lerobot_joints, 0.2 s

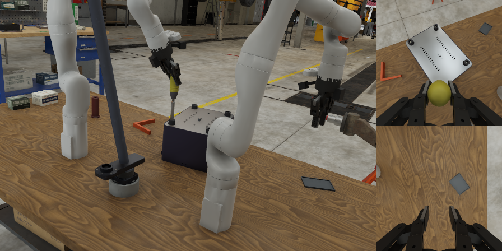R joints -22 12 1 96 0 72 102, 420 -481 291, 0 0 -100, 98 -20 0, 40. L joints 16 -10 -43 114 14 49 -44, 291 39 341, 46 -20 -87, -40 -92 0, 34. Camera -730 -706 627, 79 51 -35, 57 -82 10
{"right_j1.pos": -22.2, "right_j2.pos": 12.4, "right_j3.pos": 0.8, "right_j4.pos": 95.6, "right_j5.pos": -0.1, "right_j6.pos": 71.9, "right_j7.pos": 101.8, "right_grip.pos": 47, "left_j1.pos": 16.3, "left_j2.pos": -9.6, "left_j3.pos": -43.1, "left_j4.pos": 113.9, "left_j5.pos": 14.3, "left_j6.pos": 49.3, "left_j7.pos": -44.1, "left_grip.pos": 40}

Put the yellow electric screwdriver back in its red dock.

{"right_j1.pos": -22.3, "right_j2.pos": 12.5, "right_j3.pos": 0.8, "right_j4.pos": 95.4, "right_j5.pos": -0.2, "right_j6.pos": 72.2, "right_j7.pos": 101.9, "right_grip.pos": 47, "left_j1.pos": 16.3, "left_j2.pos": -9.6, "left_j3.pos": -43.1, "left_j4.pos": 113.8, "left_j5.pos": 14.2, "left_j6.pos": 49.5, "left_j7.pos": -44.0, "left_grip.pos": 1}
